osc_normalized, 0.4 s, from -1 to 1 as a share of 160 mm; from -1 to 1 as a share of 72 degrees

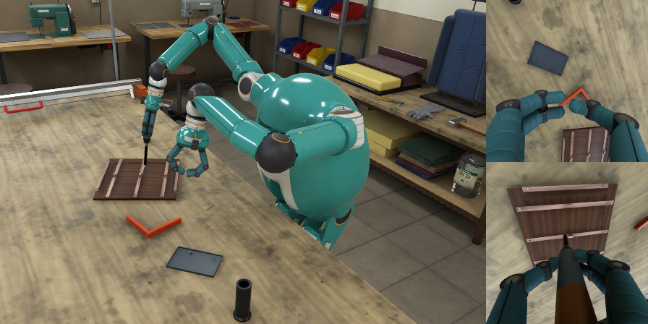R 399 -438 189, 26 3 -97, 47 87 16, 19, tips 0 -18 143, 12 17 145, -12 19 145. L 470 35 255, 24 3 -97, 87 -46 20, 5, tips 0 12 129, 12 -10 131, -12 -10 131. Base. Camera 951 1043 890, -49 -73 -47, -84 54 5

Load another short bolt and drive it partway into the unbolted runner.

[-0.064, -0.506, -0.006, -0.001, 0.095, -0.280, 0.93, 0.000, 0.000, 0.000, 0.000, 0.000, 0.000, 0.000, 0.000, 0.000, 0.053, 0.089, -0.540, -0.066, 0.170, 0.409, 0.89, 0.000, 0.010, -0.003, 0.000, -0.006, -0.003, 0.000, 0.000, 0.000, 0.000, 0.000, 0.000]
